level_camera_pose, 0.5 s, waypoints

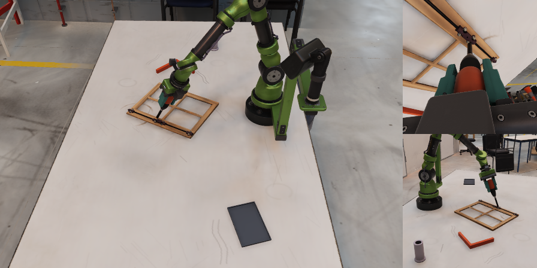R -139 915 1138, -40 89 22, -81 -24 -53, 37. Camera 1043, 0 69 72, 100 1 0
R465729535460589522419476447037

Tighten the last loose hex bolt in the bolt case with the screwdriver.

R462726534468592521405468497000
